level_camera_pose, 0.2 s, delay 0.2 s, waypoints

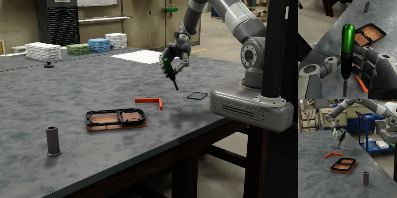R 97 353 1580, -35 61 -71, -89 1 45, 24, tips 0 -26 175, 30 22 178, 0 22 178, -30 22 178. Base. Camera 542, 0 30 95, 100 1 0
R524588645465561429411501545024t500500500i500500500m500500500r500500500 B500500500

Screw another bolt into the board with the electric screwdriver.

R512586633449545427418500558010t500522492i500488496m500489497r500488496
